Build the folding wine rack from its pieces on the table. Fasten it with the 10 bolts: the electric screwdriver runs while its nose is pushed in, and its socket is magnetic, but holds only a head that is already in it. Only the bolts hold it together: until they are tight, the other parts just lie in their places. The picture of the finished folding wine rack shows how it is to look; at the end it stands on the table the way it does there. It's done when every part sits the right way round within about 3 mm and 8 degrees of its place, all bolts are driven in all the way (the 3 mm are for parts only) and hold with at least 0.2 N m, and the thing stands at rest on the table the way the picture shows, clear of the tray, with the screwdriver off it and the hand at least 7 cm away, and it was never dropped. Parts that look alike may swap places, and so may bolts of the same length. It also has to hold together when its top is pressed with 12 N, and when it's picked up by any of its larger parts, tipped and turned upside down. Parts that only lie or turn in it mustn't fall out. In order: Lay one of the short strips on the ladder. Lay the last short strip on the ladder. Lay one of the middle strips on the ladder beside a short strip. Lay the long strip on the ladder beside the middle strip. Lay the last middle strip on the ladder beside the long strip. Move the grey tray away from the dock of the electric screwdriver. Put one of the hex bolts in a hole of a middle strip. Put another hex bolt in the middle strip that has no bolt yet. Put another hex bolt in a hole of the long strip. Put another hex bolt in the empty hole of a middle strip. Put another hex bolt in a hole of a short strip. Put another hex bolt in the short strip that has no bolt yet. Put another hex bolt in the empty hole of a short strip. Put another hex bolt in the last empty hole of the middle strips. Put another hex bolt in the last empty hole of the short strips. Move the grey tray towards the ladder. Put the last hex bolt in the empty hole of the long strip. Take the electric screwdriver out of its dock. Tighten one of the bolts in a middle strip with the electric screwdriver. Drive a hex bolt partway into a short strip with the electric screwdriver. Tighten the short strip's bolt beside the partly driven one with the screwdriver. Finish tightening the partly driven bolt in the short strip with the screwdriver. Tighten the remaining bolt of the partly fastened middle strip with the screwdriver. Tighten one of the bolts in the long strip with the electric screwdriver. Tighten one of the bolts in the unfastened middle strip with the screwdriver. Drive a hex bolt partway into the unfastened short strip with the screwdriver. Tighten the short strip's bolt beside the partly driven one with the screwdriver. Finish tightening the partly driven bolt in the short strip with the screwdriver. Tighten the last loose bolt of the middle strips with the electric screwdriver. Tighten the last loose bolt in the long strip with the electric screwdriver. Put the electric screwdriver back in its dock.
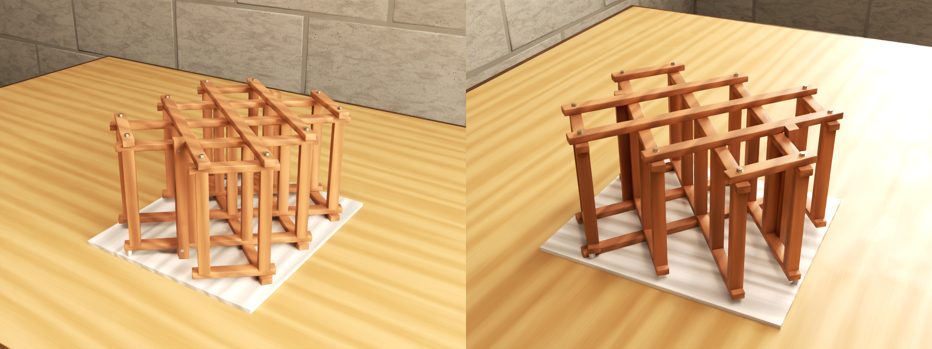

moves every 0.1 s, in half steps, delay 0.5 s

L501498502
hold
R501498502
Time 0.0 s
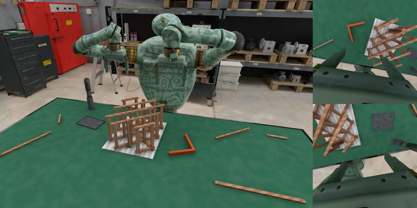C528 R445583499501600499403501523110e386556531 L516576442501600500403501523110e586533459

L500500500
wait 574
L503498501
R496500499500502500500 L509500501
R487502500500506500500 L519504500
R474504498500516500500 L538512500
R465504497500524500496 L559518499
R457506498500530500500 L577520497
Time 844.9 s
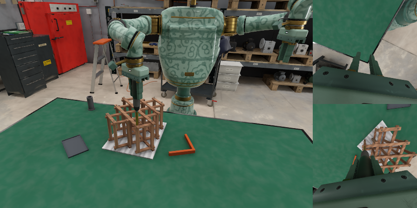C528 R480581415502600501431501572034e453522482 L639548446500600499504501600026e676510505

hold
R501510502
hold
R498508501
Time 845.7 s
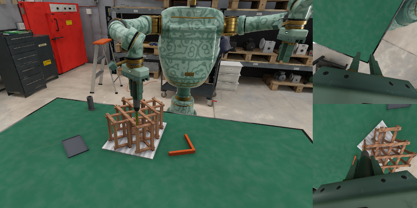C528 R480581415502600500431501572034e453523482 L639548446500600499504501600026e676510505

R500508500500502500500
hold
R498504501
R498500501500496500500
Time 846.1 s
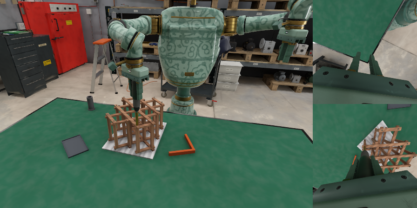C528 R480581415502600501430501572034e453523482 L639548446500600499504501600026e676510505

R498498501500492500500
R499498503500492500500
R499496503
R498494501500498500500
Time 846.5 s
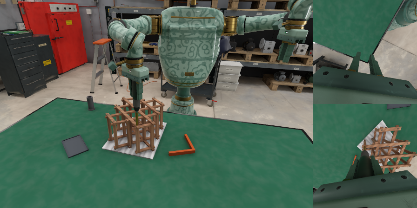C528 R480581415502600501431501573034e453522481 L639548446500600499504501600026e676510505

R496492501
R499488503
hold
R501492502
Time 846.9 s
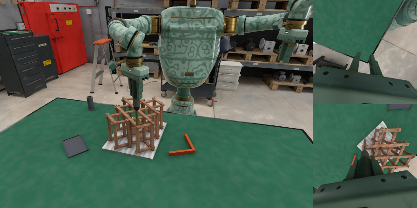C528 R480580415502600501428501570034e453522482 L639548446500600499504501600026e676510505

hold
hold
hold
hold
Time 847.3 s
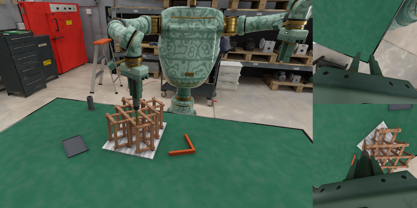C528 R480580415503600501428501569034e453522482 L639548445500600499504501600026e676510505

hold
hold
hold
hold
